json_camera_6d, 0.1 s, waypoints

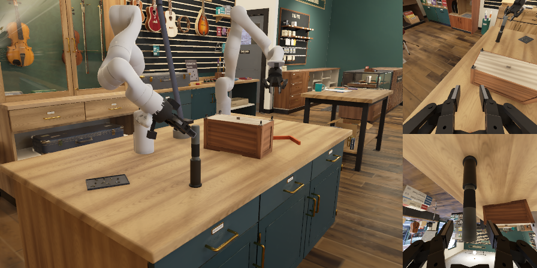R -52 -11 1094, 66 54 53, -51 -21 84, 60. L 386 -231 1655, -14 77 -63, -99 -5 16, 36. Camera 464, 1 -97 -24
{"right": {"position": [-0.052, -0.011, 1.094], "rotation": [-0.559, 0.818, -0.138, -0.507, -0.206, 0.837], "gripper": 0.060}, "left": {"position": [0.386, -0.231, 1.655], "rotation": [-0.092, -0.641, -0.762, -0.985, -0.051, 0.162], "gripper": 0.036}}

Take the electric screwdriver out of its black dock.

{"right": {"position": [-0.029, -0.013, 1.105], "rotation": [-0.560, 0.817, -0.137, -0.506, -0.206, 0.837], "gripper": 0.059}, "left": {"position": [0.385, -0.231, 1.655], "rotation": [-0.092, -0.644, -0.760, -0.985, -0.053, 0.164], "gripper": 0.036}}
